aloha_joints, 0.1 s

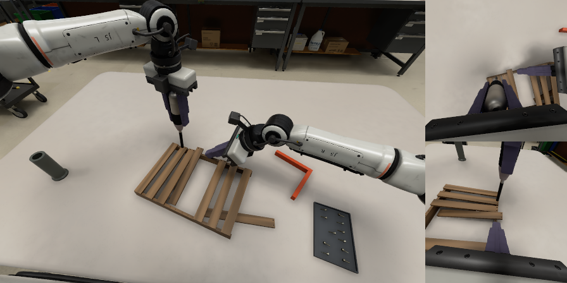R joints 67 29 -85 93 -104 42 -11, 510 58 41, 22 65 -72, 95 -31 1, 0. L joints 98 29 -93 79 -85 90 26, 545 158 159, 4 0 -100, -40 -92 -1, 36. Torso joints 303. Base. Head 6 48. Camera 146 9 511, 67 7 -74, 11 -99 0
[1.708, 0.507, -1.630, 1.373, -1.479, 1.577, 0.455, 0.28, 1.167, 0.499, -1.476, 1.632, -1.811, 0.735, -0.189, 0.00, 0.303, 0.000, 0.000, 0.000, 0.111, 0.838]

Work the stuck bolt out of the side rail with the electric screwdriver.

[1.706, 0.506, -1.630, 1.376, -1.477, 1.572, 0.459, 0.00, 1.156, 0.483, -1.491, 1.604, -1.810, 0.744, -0.197, 0.00, 0.302, 0.000, 0.000, 0.000, 0.112, 0.838]
